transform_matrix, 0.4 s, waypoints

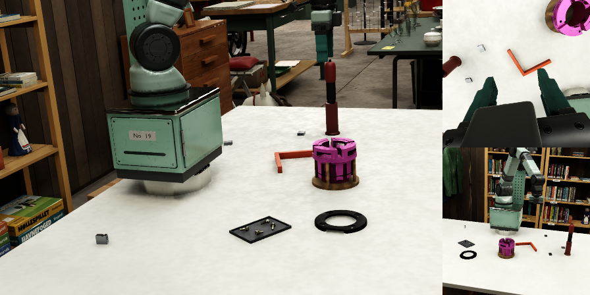R 357 262 300, 0 0 -100, 6 -100 0, 62. Camera 847 -1475 603, -41 86 -29, 91 40 -8
matrix: 0.998 0.065 0.000 0.357 0.065 -0.998 0.000 0.262 0.000 0.000 -1.000 0.300; gripper: 0.062

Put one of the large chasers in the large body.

matrix: 0.893 0.450 -0.001 0.342 0.450 -0.893 -0.002 0.284 -0.001 0.001 -1.000 0.235; gripper: 0.044
